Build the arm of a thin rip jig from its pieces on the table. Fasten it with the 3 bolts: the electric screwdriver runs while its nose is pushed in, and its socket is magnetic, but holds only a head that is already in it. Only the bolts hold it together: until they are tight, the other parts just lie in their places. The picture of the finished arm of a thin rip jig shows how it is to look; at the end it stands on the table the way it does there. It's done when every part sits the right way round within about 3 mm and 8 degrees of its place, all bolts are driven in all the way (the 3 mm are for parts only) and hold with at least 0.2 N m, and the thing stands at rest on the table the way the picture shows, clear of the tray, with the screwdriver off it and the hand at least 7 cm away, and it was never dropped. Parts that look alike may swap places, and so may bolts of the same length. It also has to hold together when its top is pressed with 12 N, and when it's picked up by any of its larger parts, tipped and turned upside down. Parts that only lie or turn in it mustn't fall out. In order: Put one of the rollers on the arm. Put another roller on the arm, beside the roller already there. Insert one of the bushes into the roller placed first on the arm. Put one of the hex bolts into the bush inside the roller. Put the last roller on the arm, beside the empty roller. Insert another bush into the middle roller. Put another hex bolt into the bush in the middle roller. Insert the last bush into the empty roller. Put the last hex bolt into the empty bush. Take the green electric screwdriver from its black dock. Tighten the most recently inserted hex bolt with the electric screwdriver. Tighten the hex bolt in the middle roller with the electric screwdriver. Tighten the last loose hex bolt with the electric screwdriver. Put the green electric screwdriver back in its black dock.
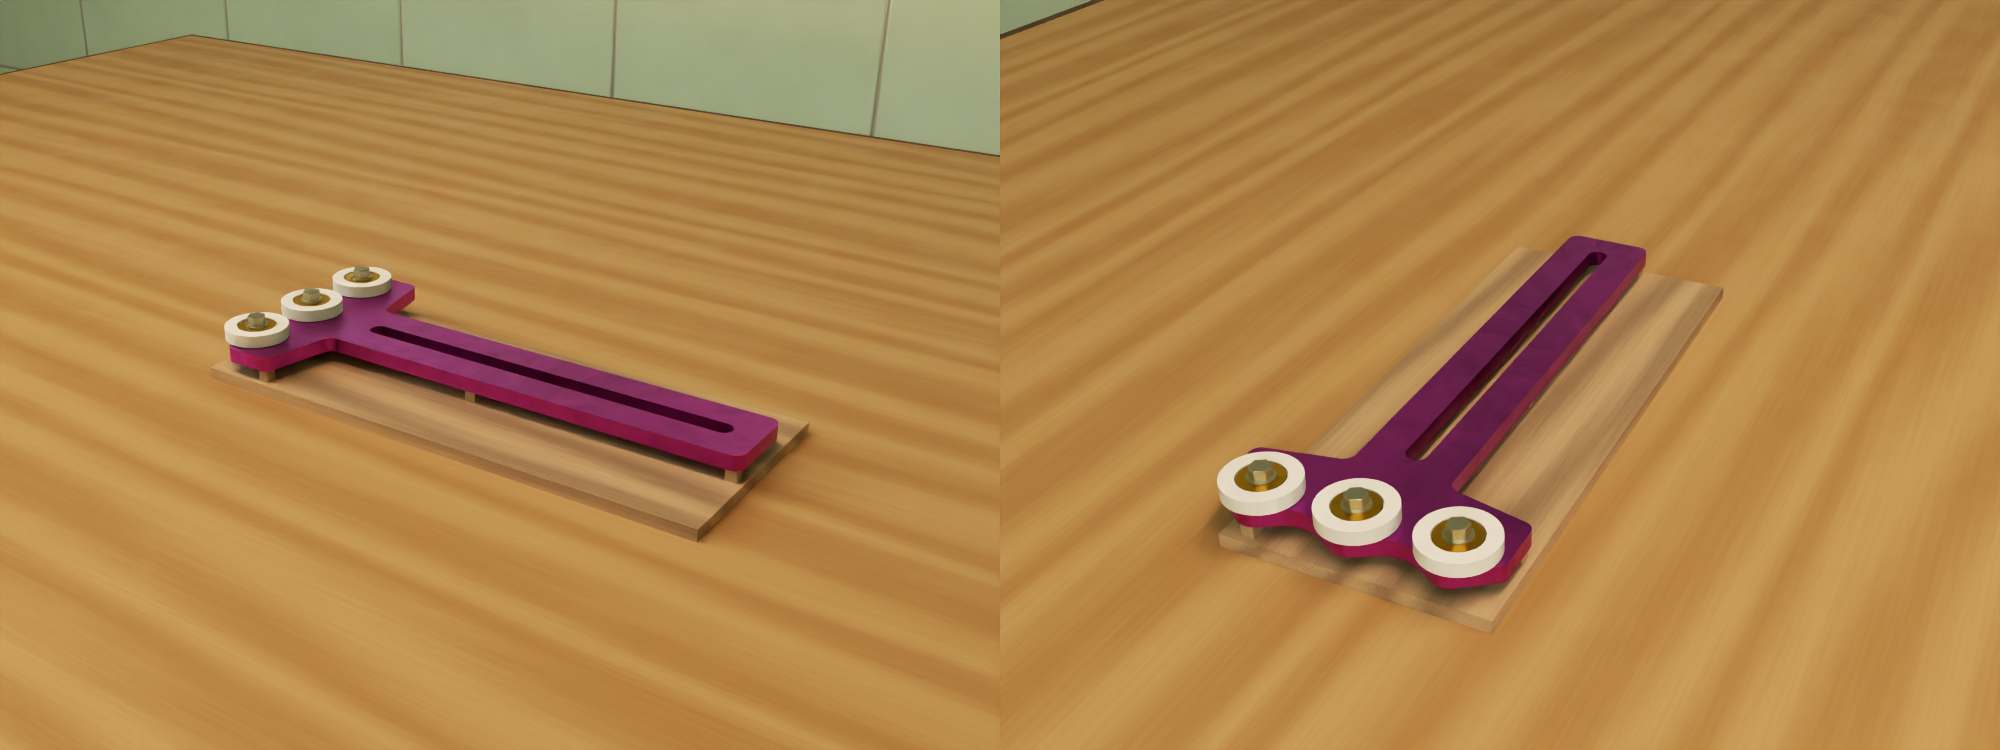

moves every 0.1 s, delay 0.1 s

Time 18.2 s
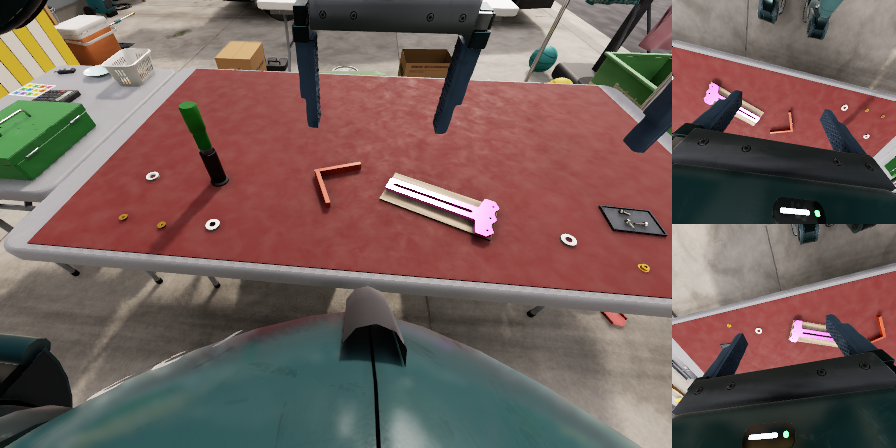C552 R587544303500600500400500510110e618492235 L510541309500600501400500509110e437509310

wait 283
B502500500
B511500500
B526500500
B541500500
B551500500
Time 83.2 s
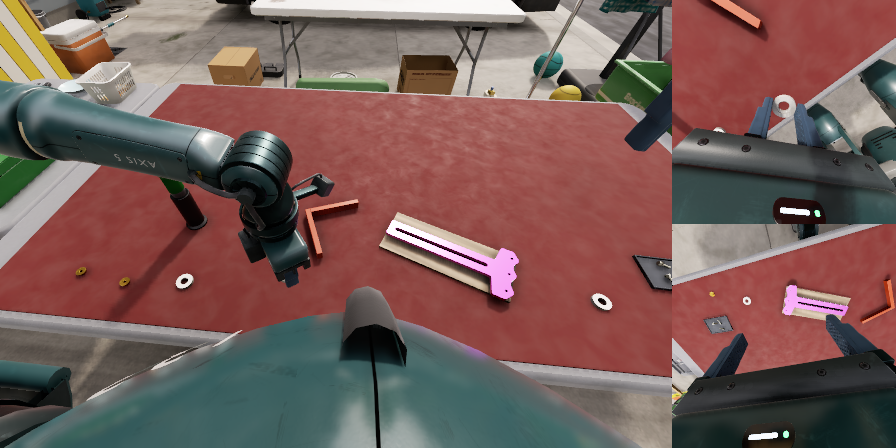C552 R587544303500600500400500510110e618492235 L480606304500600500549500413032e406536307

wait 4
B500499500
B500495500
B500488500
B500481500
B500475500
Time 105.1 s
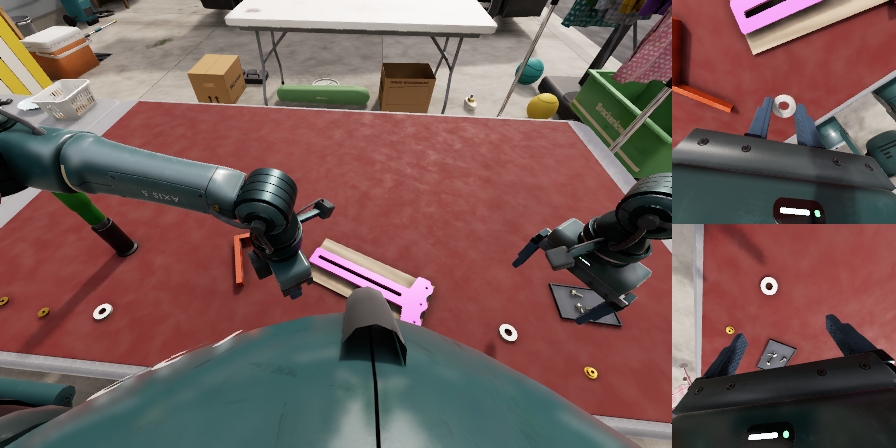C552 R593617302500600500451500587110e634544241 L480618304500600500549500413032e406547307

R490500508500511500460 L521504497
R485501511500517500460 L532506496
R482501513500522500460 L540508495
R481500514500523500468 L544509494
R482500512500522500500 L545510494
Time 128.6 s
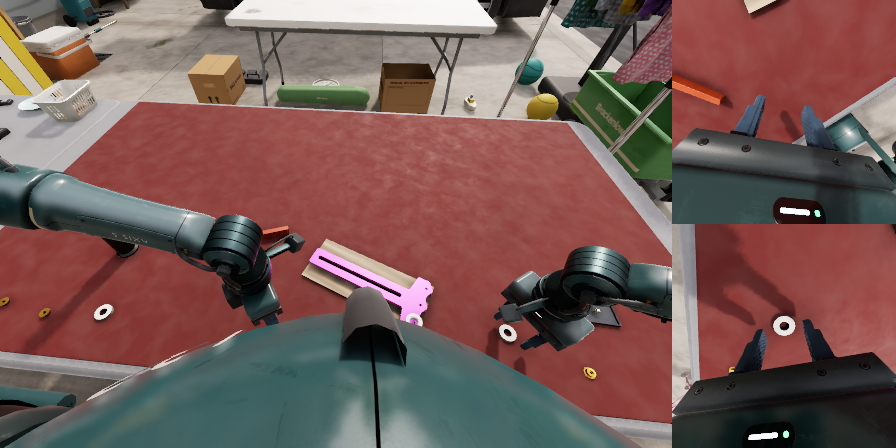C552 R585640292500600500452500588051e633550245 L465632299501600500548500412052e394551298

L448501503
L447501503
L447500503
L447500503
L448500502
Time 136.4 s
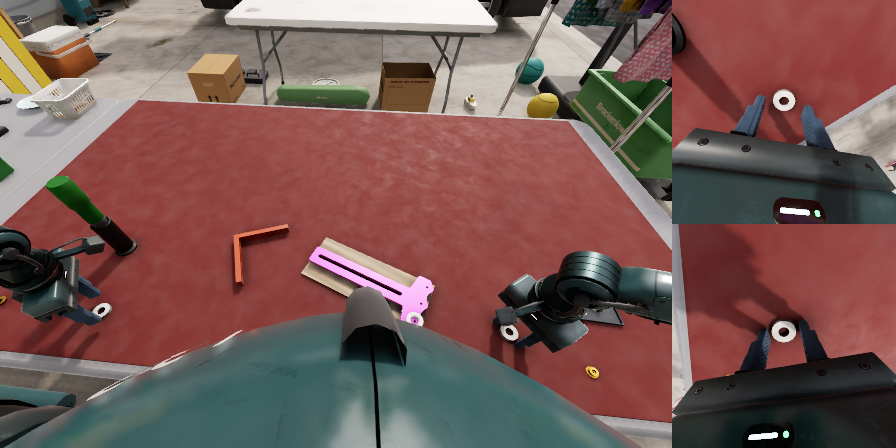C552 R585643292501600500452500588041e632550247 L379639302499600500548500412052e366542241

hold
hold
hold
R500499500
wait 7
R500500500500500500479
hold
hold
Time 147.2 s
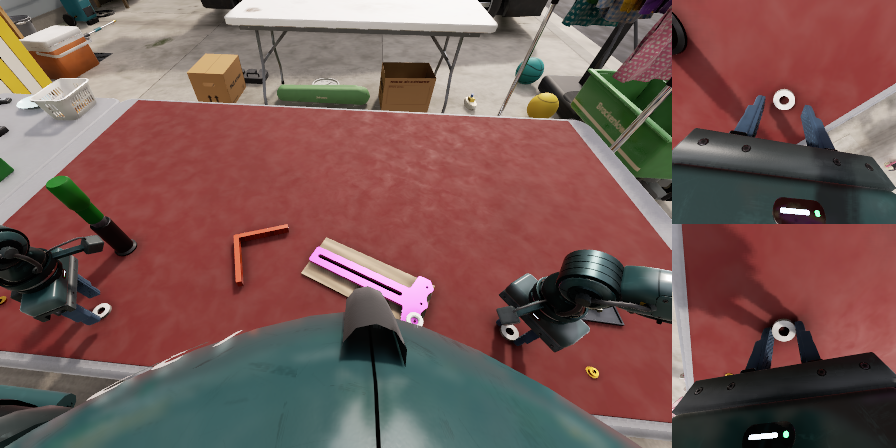C552 R585641292500600500452500588031e632550247 L379637302499600500548500412052e366542241

R489469505496503507500 L523478504504503492500
R476469508493505514500 L539481507506505487500
R461476512490508521500 L550486510508507484500
R452482515488510526500 L554490511508507482500
R449484517489511528500 L556490511507508481500
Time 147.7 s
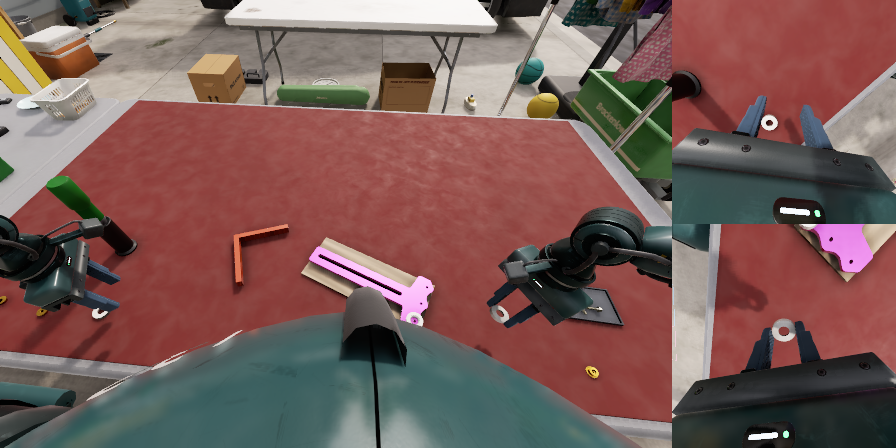C552 R572627296476596489461500592031e632547248 L397628305520598509540501408049e366541236

R449485518491512529500e493507519 L556490511507508480500
R449486519492512530500 L556491510507508480500
R450485520493511530500 L556491510507507480500
R452485519494511530500 L555491509506507480500
R452484519496512530500 L554490509505508479500
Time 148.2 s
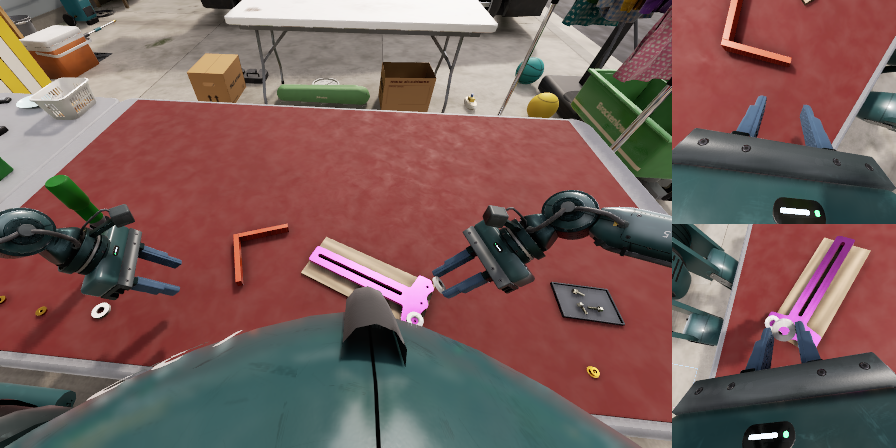C552 R545618306427567485481500598031e628553258 L428622311555582516527501404049e366542242

R453483520497512531500 L553489509504508479500
R455482521498512530500 L553489509504508479500e507503537
R458483520499512530500 L553489508503508479500
R461485518500511527500 L553488508503507479500
R465489514501508521500 L553487507502507479500e515516537
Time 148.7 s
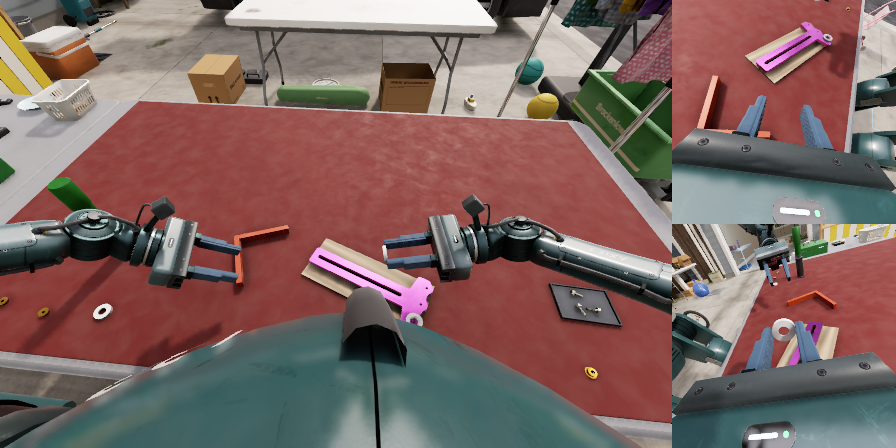C552 R520610317401517502502500600031e620571262 L456617316584554510511500401049e369546260

R471492510501506514500 L552487507502507480500
R478497505501503507500 L552487507501507479500
R486500502 L551487507500508479500e524530533
R494500500500500500500 L549486508500507480500
L544487508500506483500
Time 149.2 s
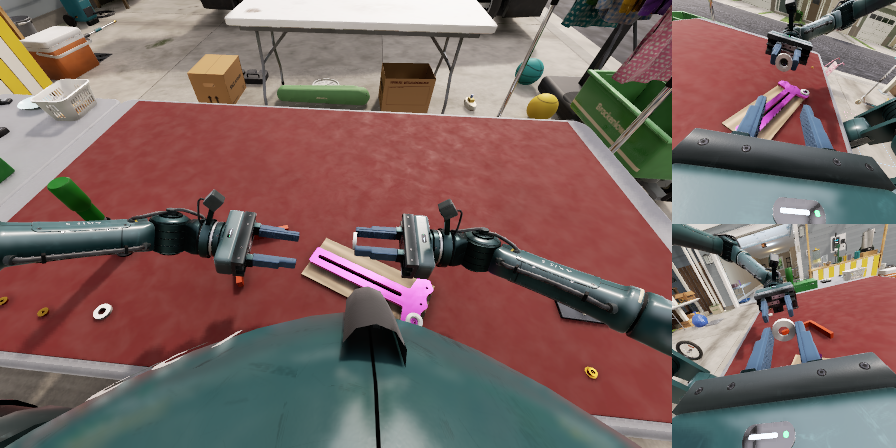C552 R508607321400499509509500600031e612583264 L485610319598518497497500400049e380557280

L537491505499505487500
L529496502499503491500
R500500500 L520499500e514509510
L512500500
hold
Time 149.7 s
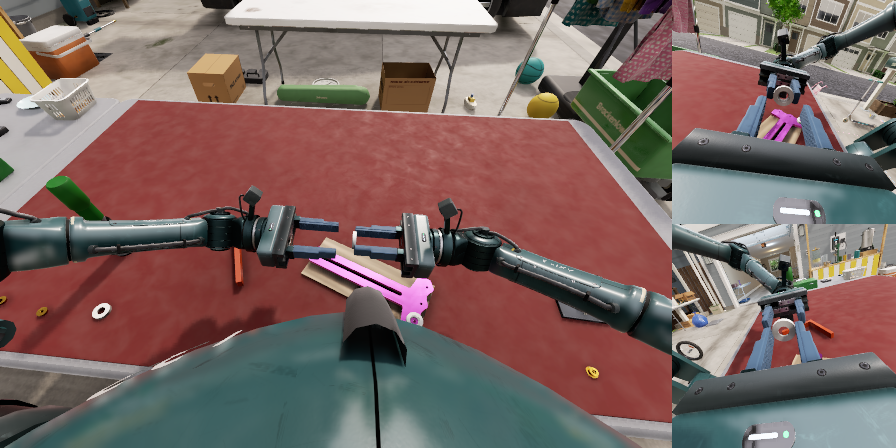C552 R508606321400500509509500600031e612583264 L501606321600501490490500400049e392569290

L501500500
hold
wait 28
L504499500500500500490
L510499500
L513498499
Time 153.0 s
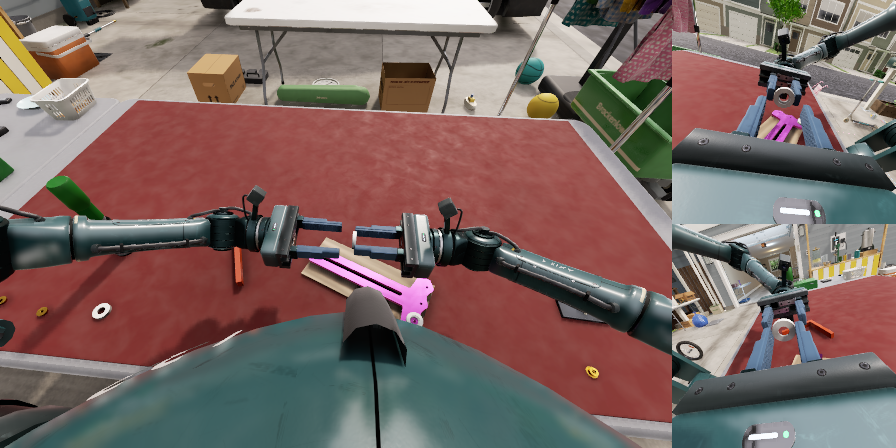C552 R508606321400500509509500600031e612583264 L503606321600501491491500400048e393569291

L513499499
L509500499
hold
hold
hold
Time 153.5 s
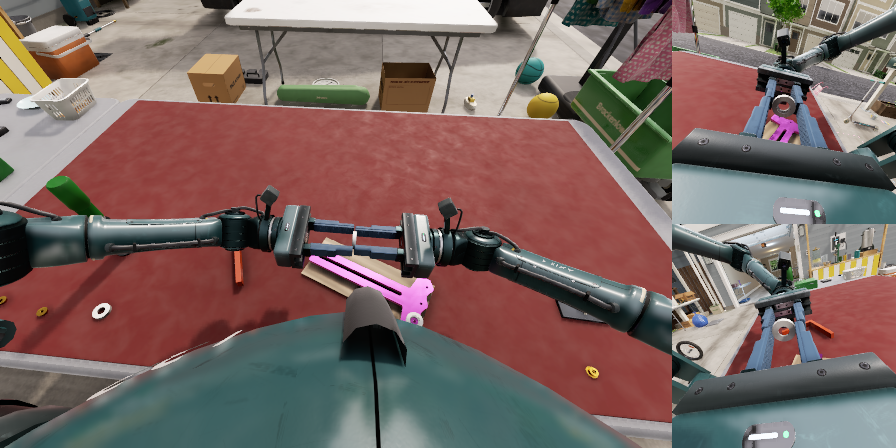C552 R508606321400500509509500600031e612583264 L508606321600501491491500400039e396570292

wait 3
L501500500
L502500499
L503500499
L503500500
L500500500
L499500500
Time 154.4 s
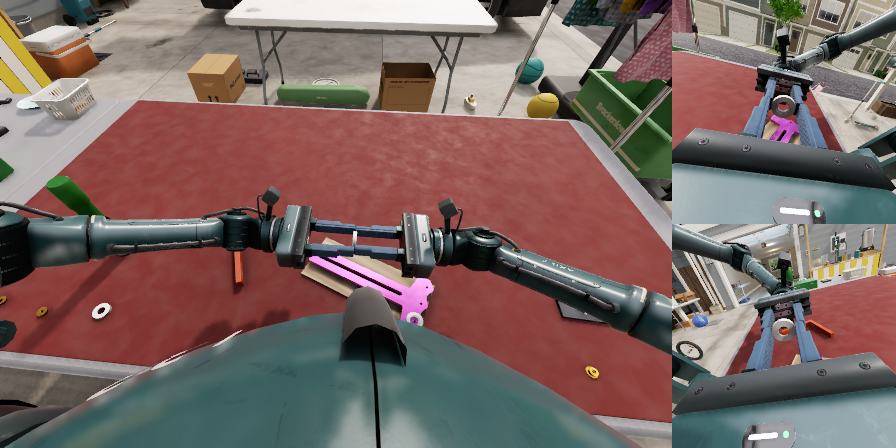C552 R509606321400500509509500600031e612583264 L509606321600501491491500400039e396571292

hold
hold
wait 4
L500500500500500500482
hold
hold
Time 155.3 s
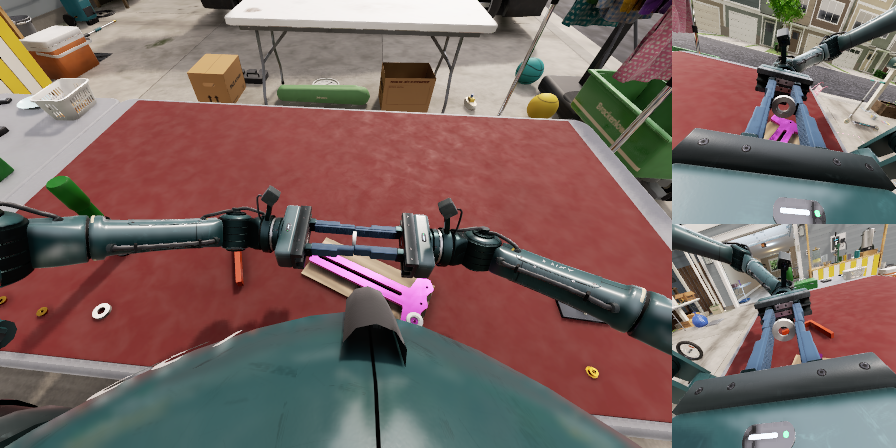C552 R508606321400500509509500600031e612583264 L508606321600501491491500400032e396571292

hold
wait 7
R500500500500500500514
R500500500500500500507
hold
hold
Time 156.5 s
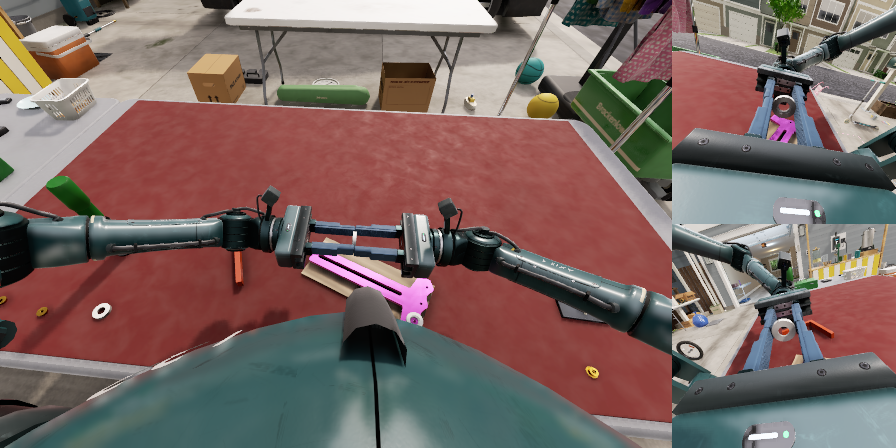C552 R508606321400500509509500600039e612583264 L508606321600501491491500400031e396571292

hold
R500500500
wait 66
R503500500 L498501500
R511500499 L494501500500499502500
R522501497500500499500 L496504499501497507500
R532503493500500496500 L508509497501495516500
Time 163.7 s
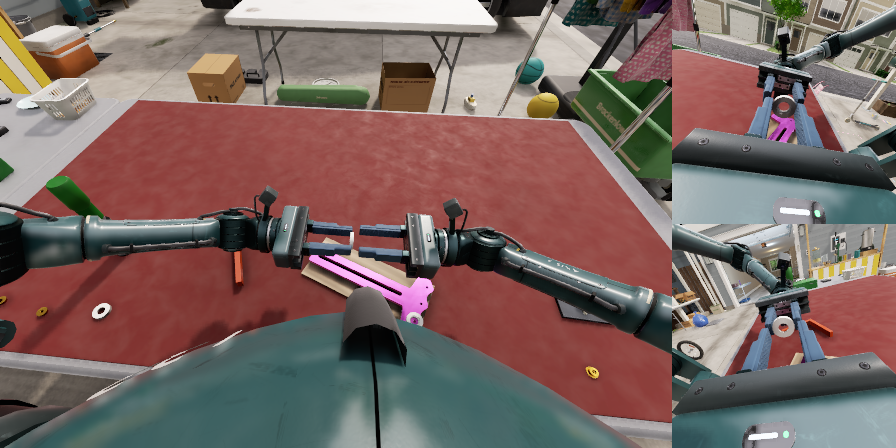C552 R512606320400500509509500600038e613582263 L507607321600503492492500400031e395570292

R539506489499500491500 L519514494500492522500
R542510483498499486500 L525515492500490526500
R543512479498498481500 L526515491499490527500
R545514477499498479500 L525515492498490528500
R546514477499499478500 L524516492497490528500e561445540
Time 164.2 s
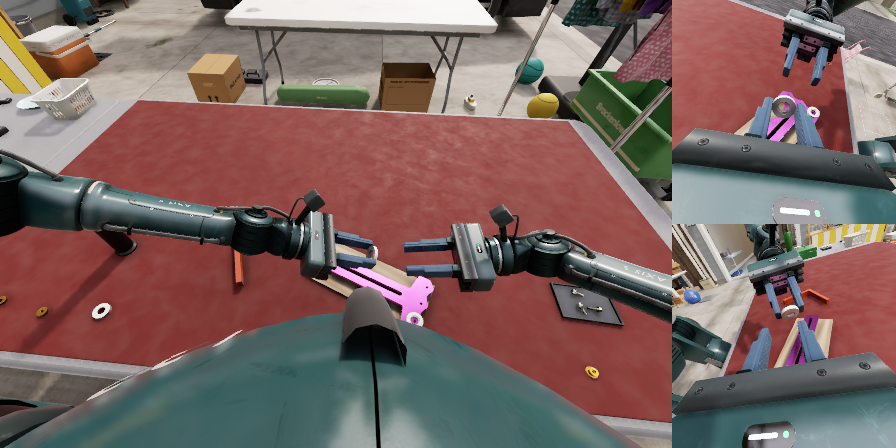C552 R534611312403524507507500600038e625570253 L518614317589544507508499400031e400557301

R545513478498499478500 L522517492496489528500
R544512479498498478500 L521516491496490528500
R544512480498498479500 L520515492495490527500
R543509483499499481500 L519512492494491524500
R534508485499499484500 L515509491494493519500
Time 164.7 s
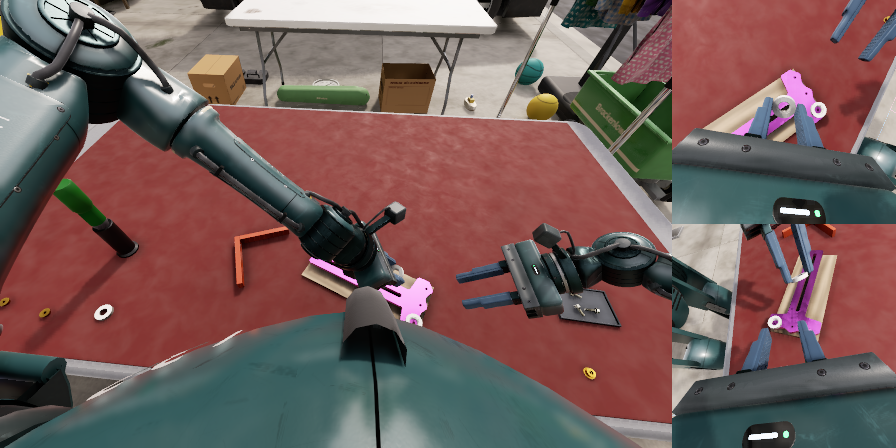C552 R558619301420560504505500600038e633554240 L530624313554583515527500404031e441530316

R524506488499499488500 L511506493495495514500
R521505490499499490500 L509505494496495512500e558473468
R521505491500499490500 L510504495496495512500e544486473
R528507487500499487500 L513506493495494514500e523508491
R539508482499499482500 L517508490492492518500e510532508
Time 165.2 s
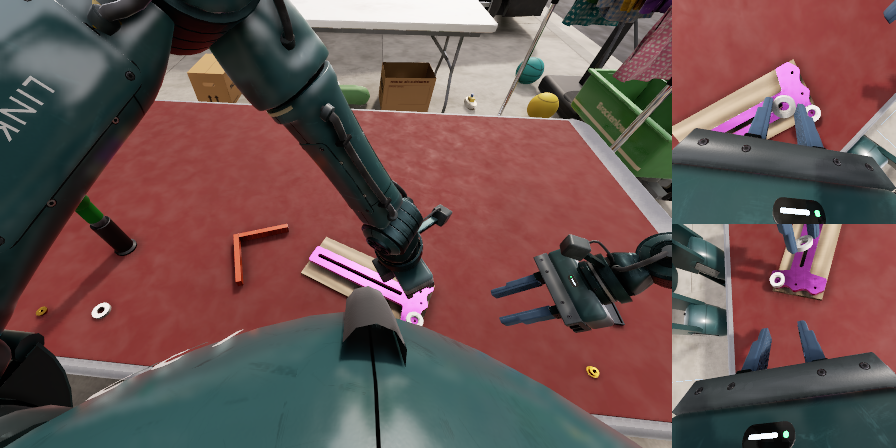C552 R572621295436577503504500600038e635547232 L536625310529595513537501407031e476511303

R546511479499499479500 L516510487490492519500e509544510
R549512478499499478500 L514509488491493517500e512541505
R548511478499499478500 L509510492494495512500
R548509478499499478500e498489481 L503511496e505522501
R547510478499499478500 L500510498
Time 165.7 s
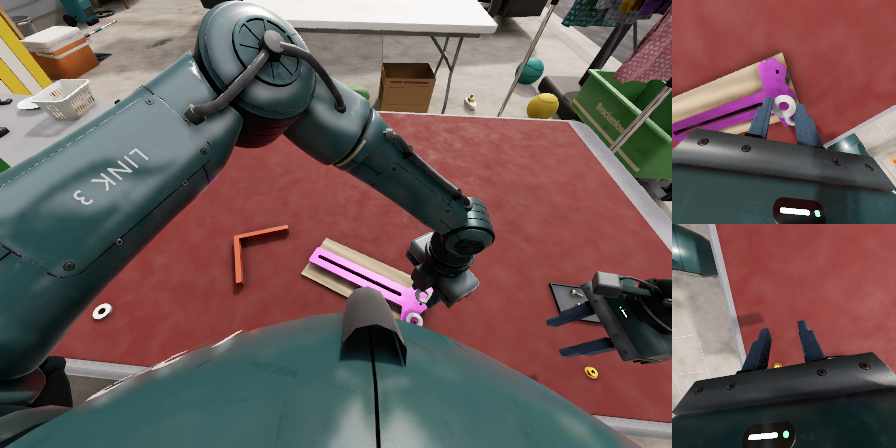C552 R597627283471596501502500600038e635540221 L543631305500600501548501412031e482530306

R543511479499499480500 L500504500500500500500
R534515483500499484500
R523520490500499489500
R512519495
R504516498500500498500
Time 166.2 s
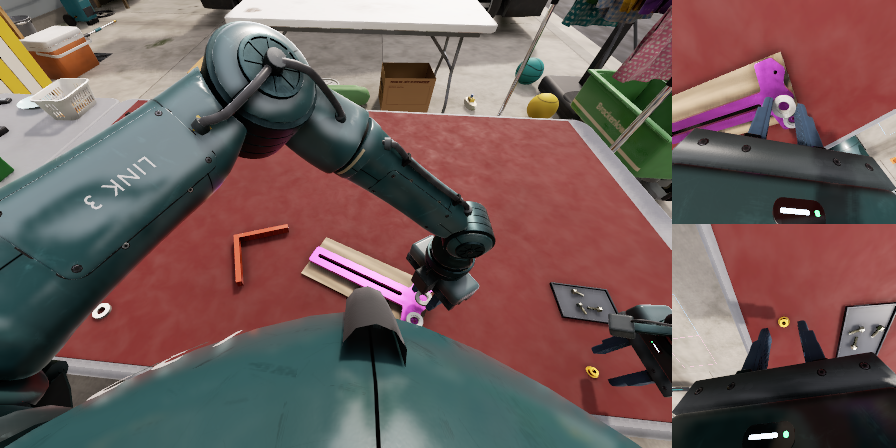C552 R616635274499600500501500600038e634536215 L543632305500600500548501412031e482533306

R500510500500500499500
hold
hold
hold
hold
R500500500
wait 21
L500503500
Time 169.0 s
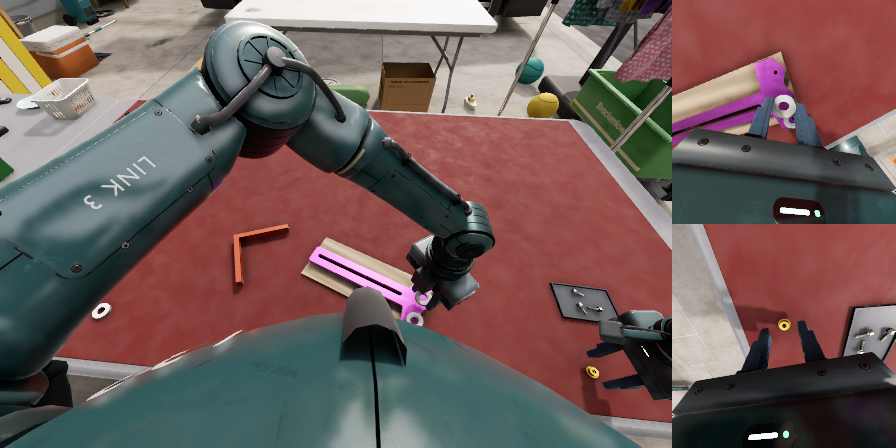C552 R616638274500600500501500600038e634538217 L543632305500600500548501412031e482533306

L501509499e497513503
Re500501499 L501513499
L500513500
L500509500e497513502
L500504500
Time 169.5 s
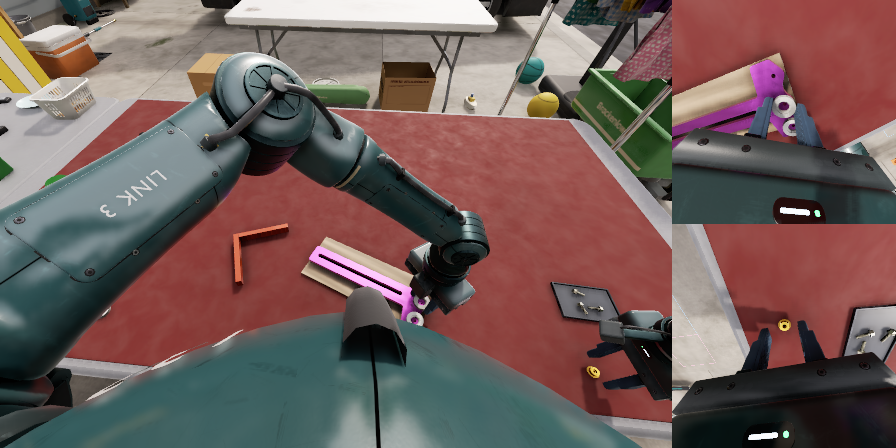C552 R616638274500600500501500600038e634538217 L543637305499600500548501412031e482538307

R500500500 L500504500
L500502500e498505501
L500502500500500500514
L499502500500500500509
hold
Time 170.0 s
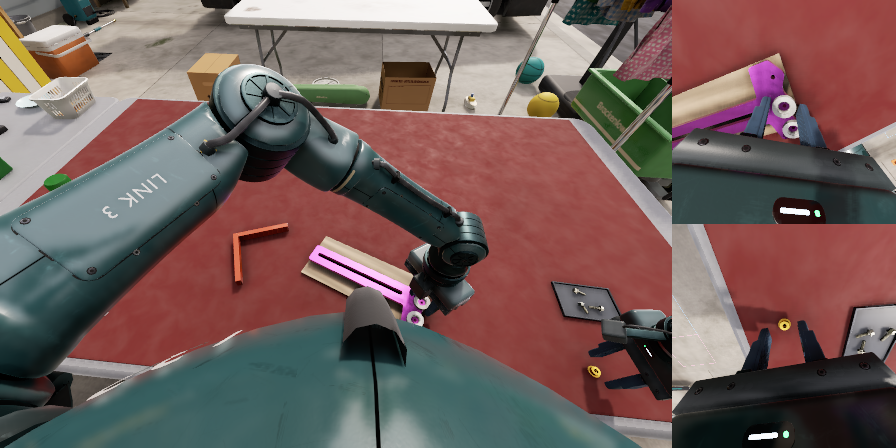C552 R616637274500600500501500600038e634537216 L543637305500600500548500412042e480541307

hold
hold
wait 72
R500502500500500500491
R500507501
R500511501
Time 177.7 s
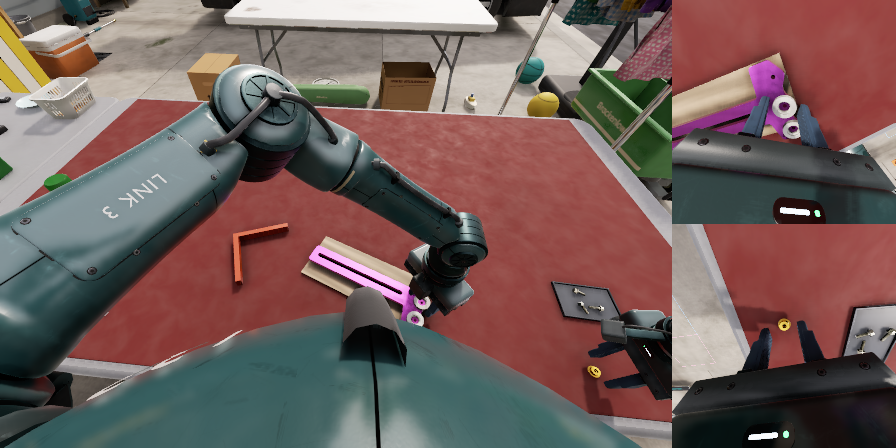C552 R616638274500600500501500600032e634537217 L543638305500600500548501412040e480541307

R500511500
R500509499
R500506500
R500504501
hold
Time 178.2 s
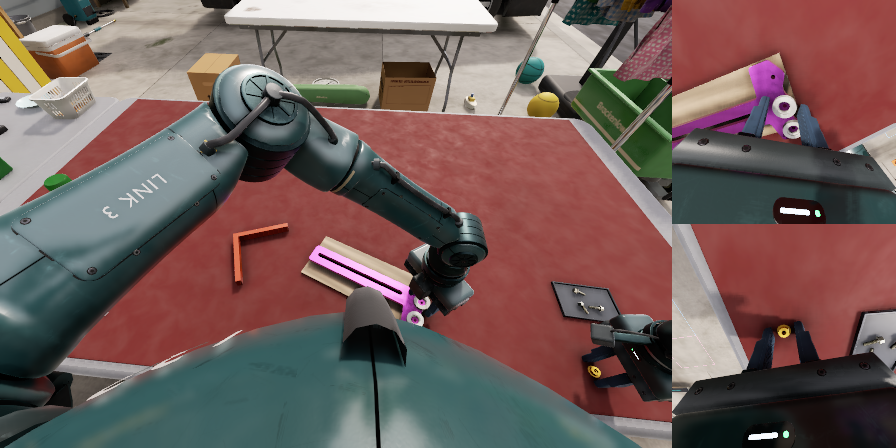C552 R616642274500600500501500600029e635540219 L543638305500600500548501412040e480541307

hold
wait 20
R500500500
R500498500
hold
hold
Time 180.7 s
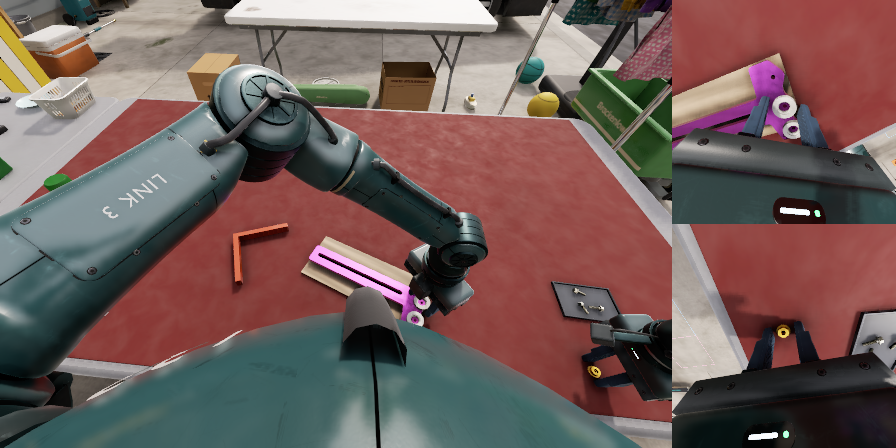C552 R616642274500600500501500600029e635540219 L543638305500600500548501412040e480541307

hold
hold
hold
hold
hold
hold
R500499500
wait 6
R500500500500500500471
hold
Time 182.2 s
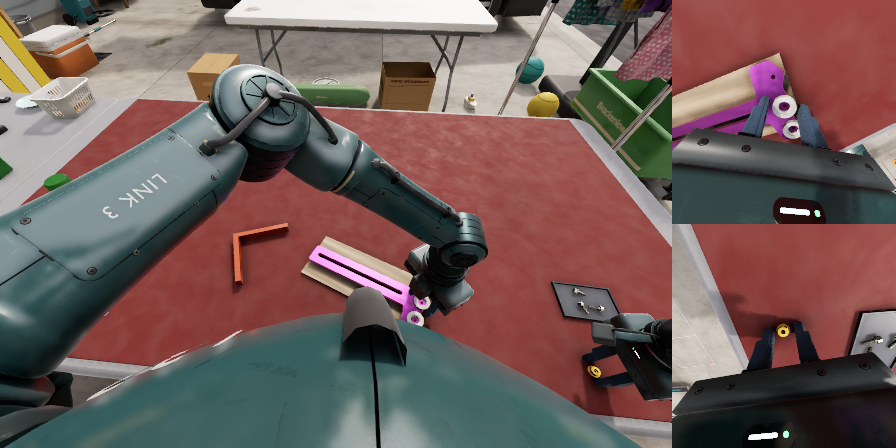C552 R616642275500600500501500600029e635539219 L543638305500600500548501412040e480541307

hold
hold
hold
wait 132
R500496499 L501496500
R500487499 L501487500e494499503
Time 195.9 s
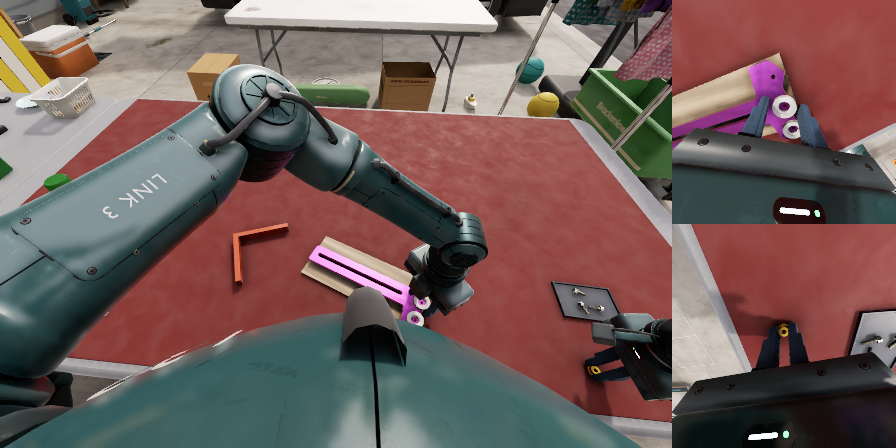C552 R616641274500600500501500600013e635539219 L543637305500600500548501412040e480541307

R497478501500500502500e498492489 L497480502502501496495e481497509
R489471504500500505500 L488478507505504489500e463490516
R477471508500500509500 L481478511509507483500
R463477516500501515500 L476481513511509477500e441480516
R453486520500501520500e503509514 L472486513510511474500
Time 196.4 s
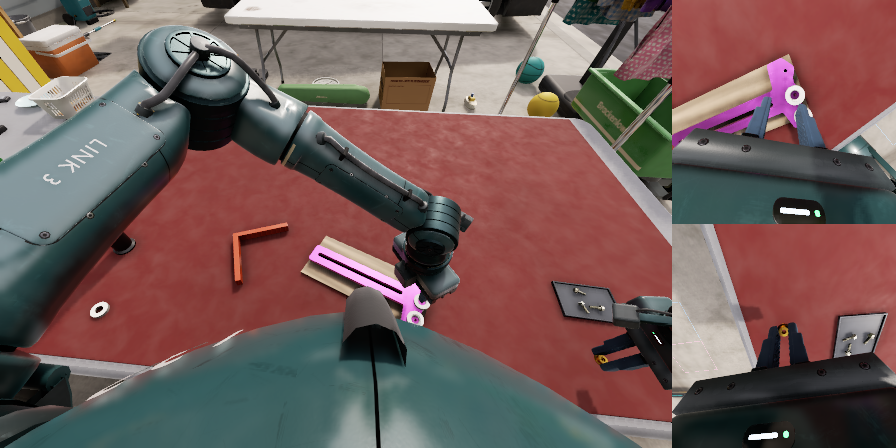C552 R609628277490599500501500600013e634536214 L538626308519598510541501409035e466536313

R451490522500501521500 L473488512509511473500
R451491521500501522500 L473487512508511473500
R451489522501501522500 L472485511507511472500
R449489522501502522500 L470485511507511471500
R450488522501502521500 L471485512506511472500
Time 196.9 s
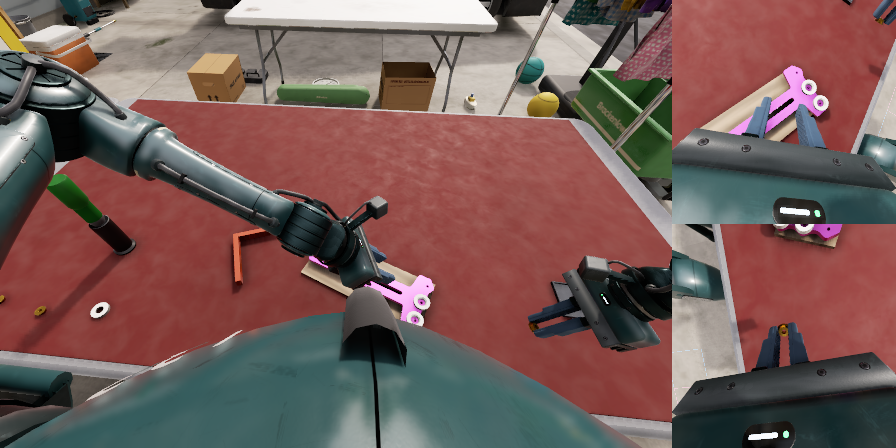C552 R582623289452588501503500600013e635542224 L522619314567573514521499402035e424540314

R450488522501501522500 L470485512505511472500
R451488523501501522500 L469484512503511471500
R450489523501501522500 L468485511502511471500
R450488522502502521500 L469485511501510472500
R452488521502502521500e492521527 L474487509500509475500
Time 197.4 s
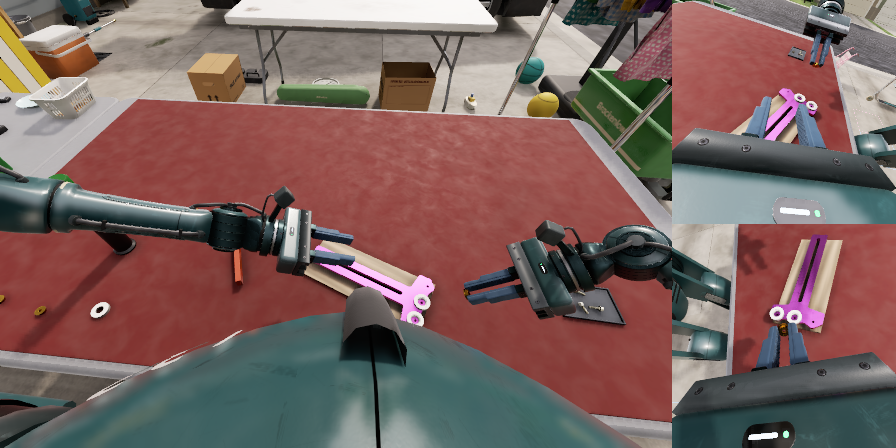C552 R555616301421561503505501600013e634552238 L506610319596528500500500400035e394554297

R453487521502502521500 L481488507500508479500e500515495
R454487522502501521500 L493491505499505485500
R453488522501501522500 L505495502499502492500
R454489522501502522500 L510499499
R457488522502502520500
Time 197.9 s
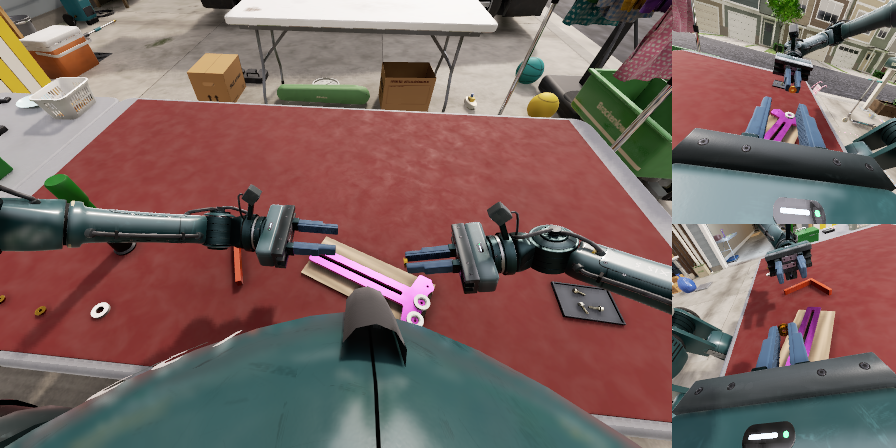C552 R529610313403525506507501600013e626566253 L501606321600500490490500400035e393562294

R460489519502501517500
R466492515501501513500
R473496510501501509500
R481499504
R488500500
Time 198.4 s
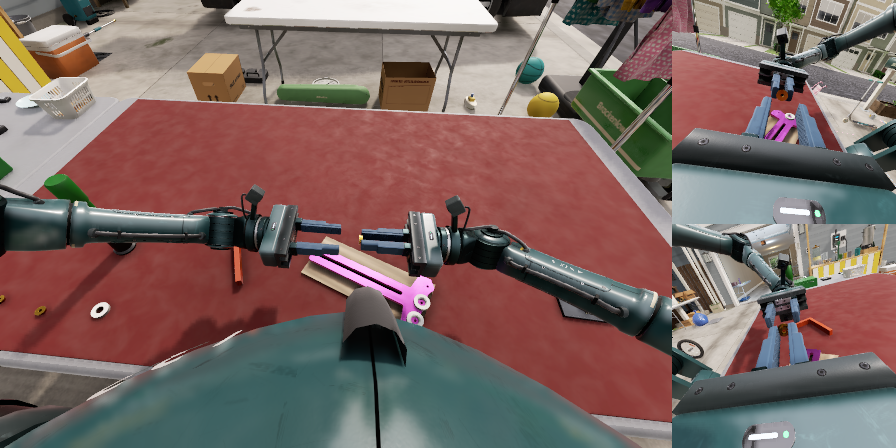C552 R510605321400500508508500600013e613583262 L502605321600501490490500400035e394562294

R494500499500500500500
R499500500
hold
hold
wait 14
L500500500500500500490
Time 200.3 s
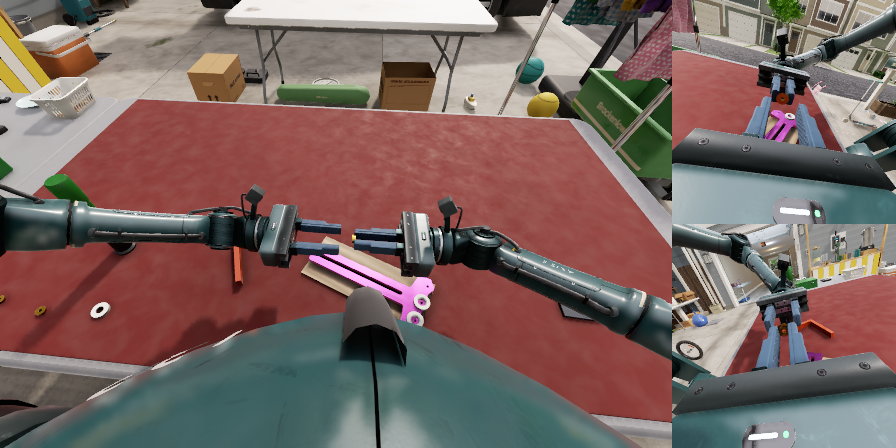C552 R508605321400500509509500600013e611584263 L502605321600501490490500400035e394562294

L504500500
L510500500
L513500501
L512500501
L508500500
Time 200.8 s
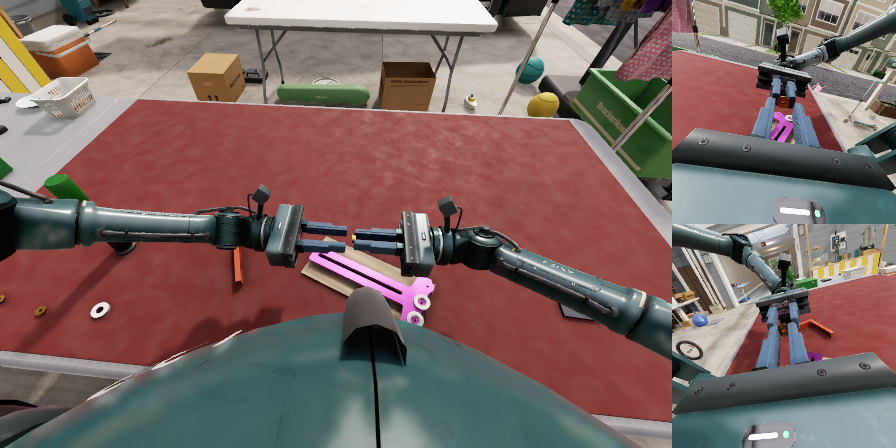C552 R508605321400500509509500600013e611584263 L505605321600501490490500400025e396564296

L503500500
L501500500
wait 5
L501500500
L503500500
L503500500
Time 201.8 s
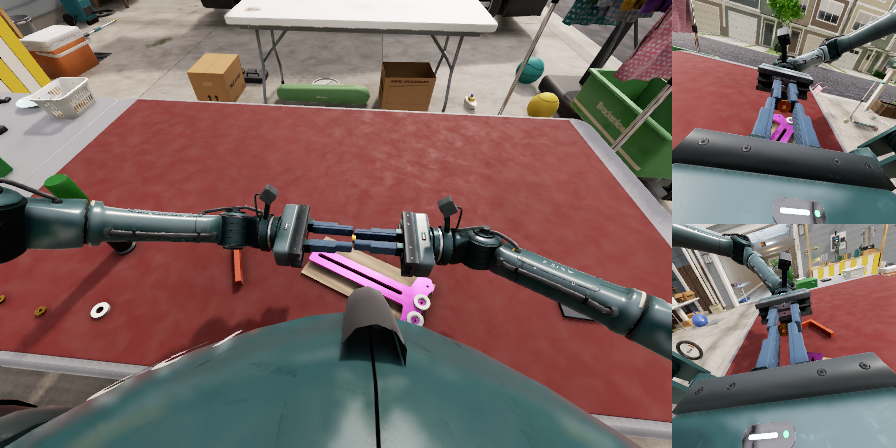C552 R508605321400500509509500600013e611584263 L508605321600501490490500400025e397564296

L503500499
L500500500
hold
L499500500
hold
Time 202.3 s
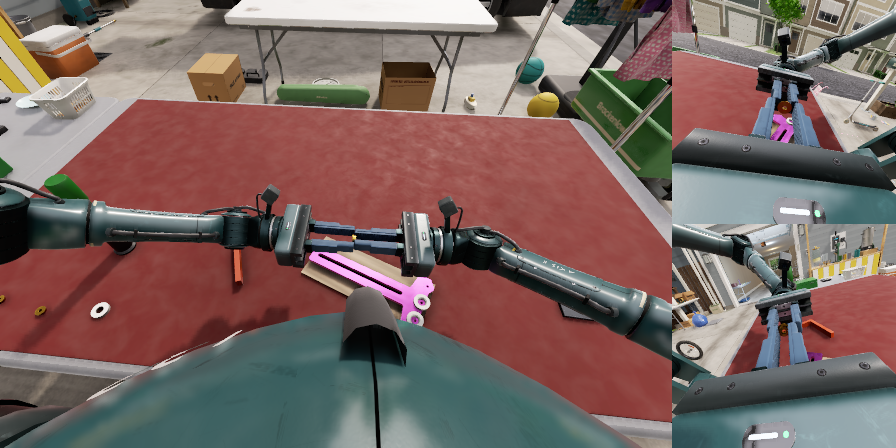C552 R508605321400500509509500600013e611584263 L508605321600501490490500400025e397565297

hold
hold
hold
L500500500500500500483
hold
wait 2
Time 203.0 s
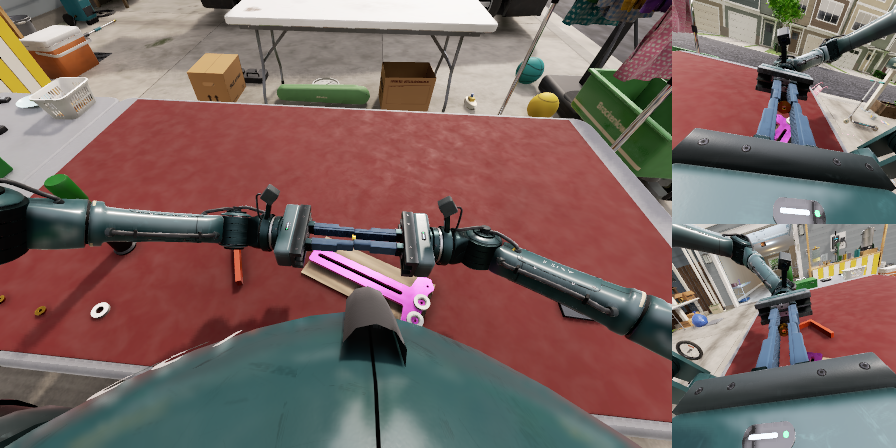C552 R508605321400500509509500600013e611584263 L508605321600501490490500400018e397565297

hold
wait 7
R500500500500500500515
R500500500500500500512
hold
hold
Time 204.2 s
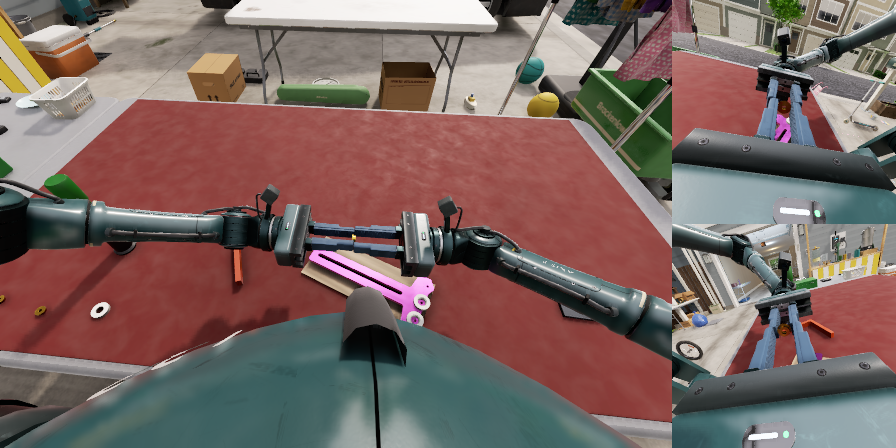C552 R508605321400500509509500600025e611584263 L508605321600501490490500400018e397565297

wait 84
R500500500500500500475
hold
hold
hold
hold
hold
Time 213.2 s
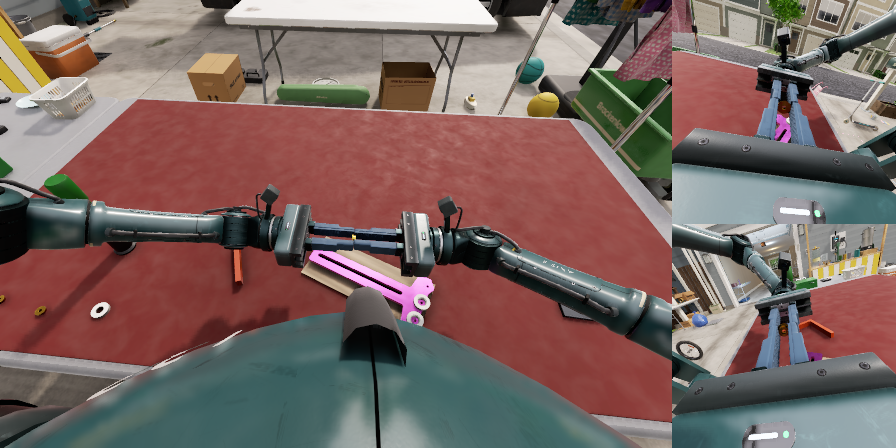C552 R508605321400500509509500600013e611584263 L508605321600501490490500400018e397565297

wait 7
L500500500500500500515
L500500500500500500507
hold
hold
hold
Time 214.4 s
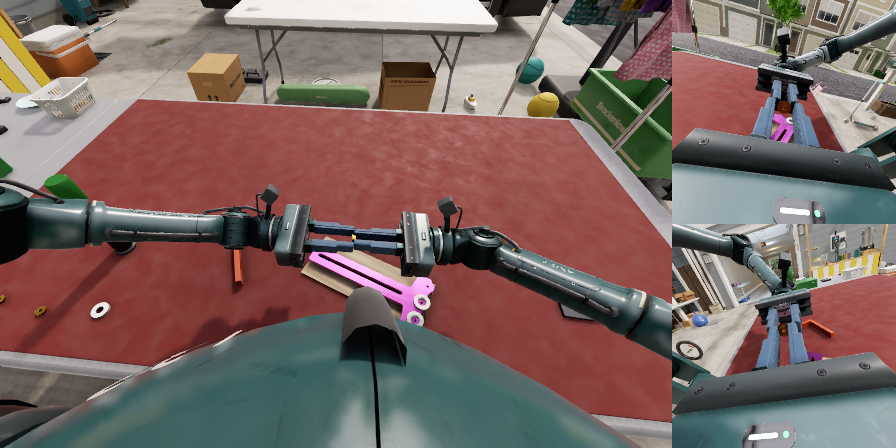C552 R508605321400500509509500600013e611584263 L508605321600501490490500400025e397565297

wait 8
L499500500
hold
hold
hold
hold
hold
hold
L500500500500500500484
hold
hold
hold
